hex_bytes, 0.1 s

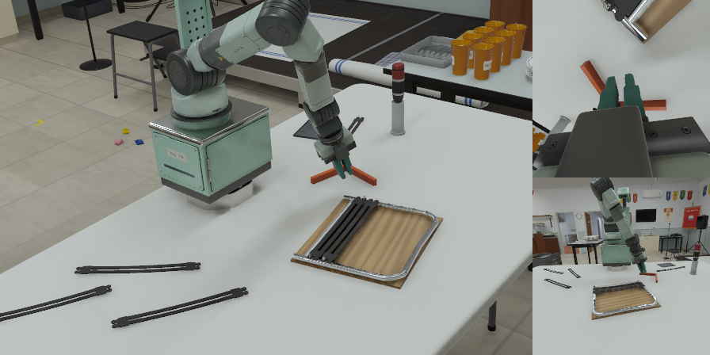R 139 936 1746, 26 94 22, -88 32 -34, 12. Camera 1006, -4 47 88, 100 8 0

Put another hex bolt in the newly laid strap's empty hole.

70A77883880F83C72CDF2
